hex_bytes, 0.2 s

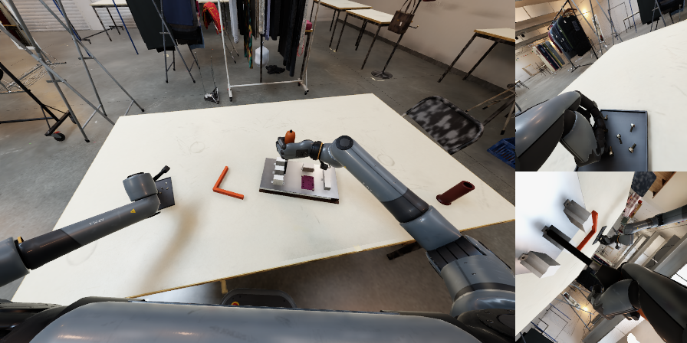R 83 435 514, -46 9 88, -88 7 -47, 0, tips 38 57 106, 24 37 70, 6 36 69, -12 32 65. L -434 600 391, 0 98 19, 89 8 -44, 0, tips 17 -39 107, 24 -50 109, 6 -44 72, -13 -40 64. Base. Camera 602, 0 77 64, 100 0 0

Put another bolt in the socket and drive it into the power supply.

800800800800800800FFF8008008008008008008008008008008008008117F77A1800800800FFF8008008008008008008007FF7DD7FF7FC7DD800800800
